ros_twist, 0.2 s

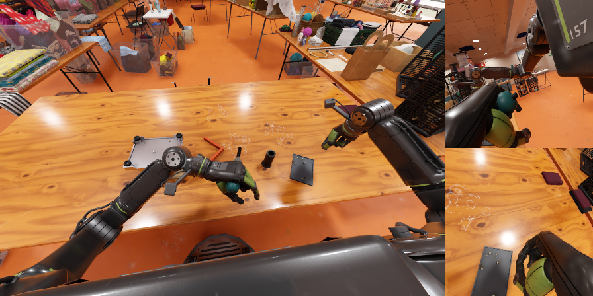R 410 -465 136, -13 30 -94, 60 -73 -32, 0, tips 16 43 106, 20 51 108, 7 45 65, -10 42 58, -22 41 53. L 229 -100 206, -48 -52 -71, 6 79 -62, 20, tips 15 -22 124, 15 -71 125, 6 -44 74, -10 -37 71, -22 -33 68. Base. Head -8 52. Camera 97 -13 611, 61 -8 -79, -14 -99 0

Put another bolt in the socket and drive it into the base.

right_twist: {linear: {x: 0.033, y: -0.064, z: -0.029}, angular: {x: 0.00, y: -0.18, z: 0.60}}
right_gripper: {position: 0.000}
right_thumb: {thumb_x: -0.002, thumb_y: -0.055, thumb_z: 0.027}
right_index: {index_x: -0.009, index_y: 0.053, index_z: 0.025}
right_middle: {middle_x: -0.005, middle_y: -0.005, middle_z: 0.024}
right_ring: {ring_x: 0.000, ring_y: -0.005, ring_z: 0.018}
right_little: {little_x: -0.001, little_y: -0.002, little_z: 0.014}
left_twist: {linear: {x: 0.000, y: 0.000, z: 0.000}, angular: {x: 0.00, y: 0.00, z: 0.00}}
left_gripper: {position: 0.020}
left_thumb: {thumb_x: 0.000, thumb_y: 0.000, thumb_z: 0.000}
left_index: {index_x: 0.000, index_y: 0.000, index_z: 0.000}
left_middle: {middle_x: 0.000, middle_y: 0.000, middle_z: 0.000}
left_ring: {ring_x: 0.000, ring_y: 0.000, ring_z: 0.000}
left_little: {little_x: 0.000, little_y: 0.000, little_z: 0.000}
cmd_vel: {linear: {x: 0.000, y: 0.000}, angular: {z: 0.00}}
head: {pan: 0.00, tilt: 0.00}
